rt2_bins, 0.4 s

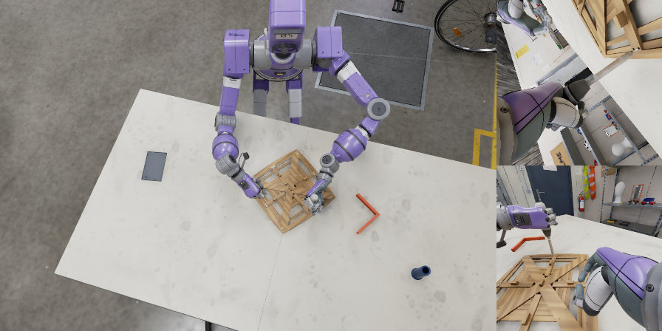R 581 -81 81, -19 54 -82, 94 34 0, 0, tips 17 36 106, 19 57 108, 7 43 74, -10 40 66. L 723 143 164, 97 25 -4, -25 97 5, 0, tips 35 -64 102, 20 -38 67, 5 -38 66, -9 -35 60. Base. Camera 1170 -88 1689, -40 -4 -92, -1 100 -3

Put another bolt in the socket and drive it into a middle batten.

0 128 128 128 128 128 128 255 128 128 128 128 128 128 128 128 128 128 128 128 128 127 123 128 128 128 255 128 128 128 128 128 128 128 128 128 128 128 128 128 128 128
